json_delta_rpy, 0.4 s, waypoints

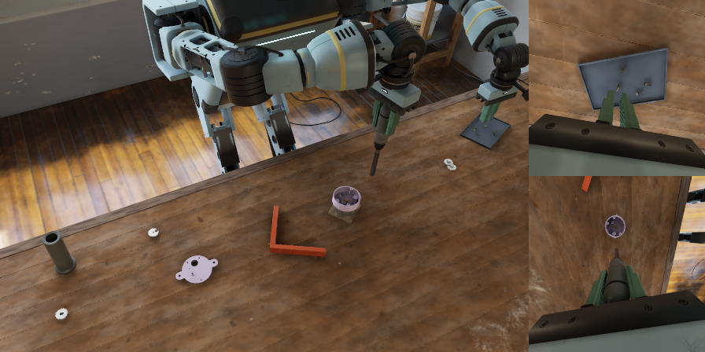R 495 84 1019, 0 1 -100, -98 -17 0, 31. L 394 588 794, 0 0 -100, -2 -100 0, 12. Base. Camera 1136 -537 1727, -62 31 -72, 44 90 1

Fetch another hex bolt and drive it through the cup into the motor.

{"right": {"position": {"x": -0.1, "y": 0.0, "z": 0.9}, "grip": 0.00}, "left": {"position": {"x": 1.7, "y": -0.8, "z": -15.9}, "rotation": {"roll": 0.0, "pitch": 0.1, "yaw": -1.4}, "grip": 0.09}}
